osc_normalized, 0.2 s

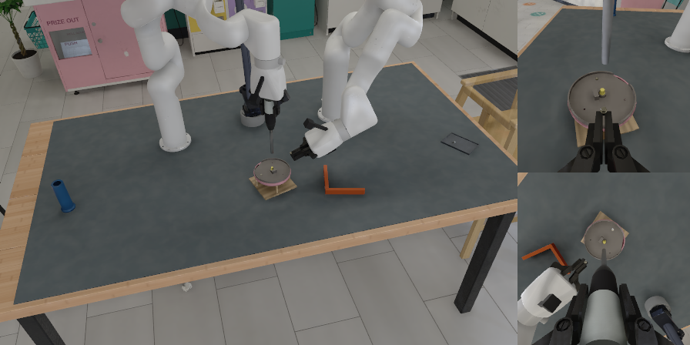R 399 -10 314, 1 0 -100, -63 -78 -1, 34. L 402 80 114, -3 -90 -43, -100 1 3, 2. Camera 1552 -257 1082, -74 13 -66, 22 97 -6

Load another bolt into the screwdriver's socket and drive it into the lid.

[0.000, 0.000, 0.000, 0.000, 0.000, 0.000, 1.00, 0.000, -0.124, -0.005, -0.020, -0.037, -0.011, 1.00]
